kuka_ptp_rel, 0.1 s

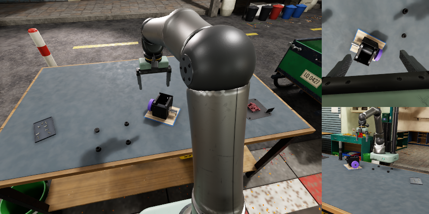R joints -9 18 -2 89 1 73 7, 544 66 276, 0 0 -100, 0 100 0, 110. Torso joints 430. Base. Camera 12 135 683, 69 -13 -71, -18 -98 0

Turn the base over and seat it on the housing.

PTP_REL {A1 0.22, A2 0.06, A3 -0.06, A4 -0.08, A5 0.03, A6 0.02, A7 -0.28}
